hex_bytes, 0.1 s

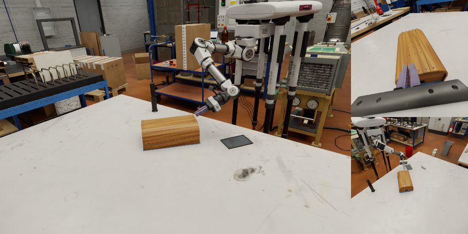R 94 509 1116, -88 45 -14, -16 -1 99, 6. Base. Camera 661, -2 42 90, 100 5 0

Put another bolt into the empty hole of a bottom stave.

7DF80682D807803811FFB800800800
